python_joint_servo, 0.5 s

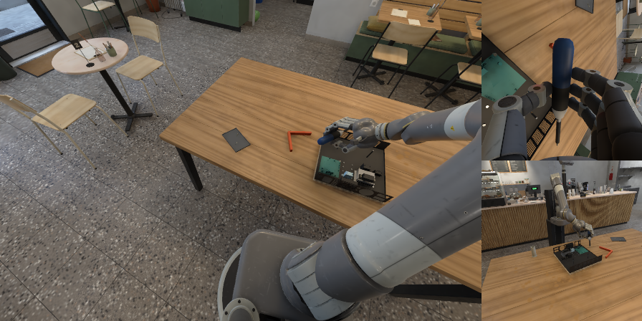R joints 48 30 20 108 32 59 -121, 619 -113 181, 41 57 -71, 58 43 69, 26, tips 0 -27 175, 30 23 178, 0 22 178, -30 22 178. Torso joints 690. Base. Head 12 56. Camera 10 172 787, 55 12 -83, 21 -98 0
arm.servo_j([0.830, 0.530, 0.349, 1.876, 0.557, 1.026, -2.118])
arm.gripper.move(0.026)
arm.move_thumb(0.000, -0.027, 0.175)
arm.move_index(0.030, 0.023, 0.178)
arm.move_middle(0.000, 0.022, 0.178)
arm.move_ring(-0.030, 0.022, 0.178)
torso.move(0.690)
base.move(0.000, 0.000, 0.000)
head.move(0.209, 0.977)

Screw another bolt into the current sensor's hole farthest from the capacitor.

arm.servo_j([1.034, 0.741, 0.291, 1.657, 0.519, 1.487, -1.980])
arm.gripper.move(0.011)
arm.move_thumb(0.000, -0.004, 0.167)
arm.move_index(0.030, 0.010, 0.173)
arm.move_middle(0.000, 0.009, 0.173)
arm.move_ring(-0.030, 0.010, 0.173)
